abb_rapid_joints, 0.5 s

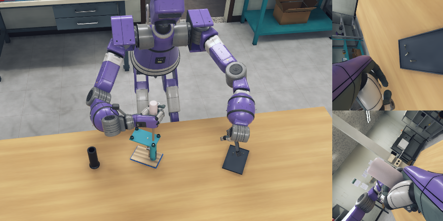R joints 76 28 -22 79 128 -80 26, 509 -66 337, -67 74 4, 74 67 3, 0, tips 35 63 103, 20 37 70, 6 36 69, -9 32 63. L joints 115 23 -106 42 104 -115 113, 518 230 94, -50 -48 -72, 40 -87 30, 2, tips 17 -35 106, 18 -60 107, 7 -44 74, -10 -40 66. Torso joints 380. Base. Camera 1502 -246 1362, -68 13 -72, 17 99 3
T_ROB_R: MoveAbsJ [76.5,28.2,-21.8,79.3,127.6,-80.1,25.6], vmax, fine, tool0;
T_ROB_R: g_MoveTo 0.0;
T_ROB_R: Set_thumb [35.1,63.1,103.2];
T_ROB_R: Set_index [19.7,36.6,69.5];
T_ROB_R: Set_middle [5.7,35.9,69.0];
T_ROB_R: Set_ring [-9.3,32.4,63.2];
T_ROB_L: MoveAbsJ [114.8,22.9,-105.5,41.5,104.0,-115.4,113.3], vmax, fine, tool0;
T_ROB_L: g_MoveTo 2.0;
T_ROB_L: Set_thumb [17.5,-34.7,106.1];
T_ROB_L: Set_index [18.3,-59.8,107.2];
T_ROB_L: Set_middle [6.7,-43.6,74.2];
T_ROB_L: Set_ring [-10.0,-40.4,66.2];
Set_torso [379.8];
Set_base [0.0,0.0,0.0];

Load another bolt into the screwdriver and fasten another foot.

T_ROB_R: MoveAbsJ [76.8,28.3,-21.8,79.6,127.5,-80.0,25.7], vmax, fine, tool0;
T_ROB_R: Set_thumb [34.1,65.5,101.9];
T_ROB_R: Set_index [21.7,46.4,57.3];
T_ROB_R: Set_middle [6.0,45.9,57.0];
T_ROB_R: Set_ring [-10.0,41.2,55.0];
T_ROB_L: MoveAbsJ [115.6,22.8,-113.5,47.1,95.2,-111.5,135.6], vmax, fine, tool0;
T_ROB_L: g_MoveTo 1.9;
T_ROB_L: Set_thumb [17.4,-34.8,106.1];
T_ROB_L: Set_index [18.3,-59.7,107.2];
T_ROB_L: Set_middle [6.6,-43.3,73.9];
T_ROB_L: Set_ring [-10.0,-40.3,65.5];
Set_torso [378.8];
Set_base [0.1,-0.2,0.0];
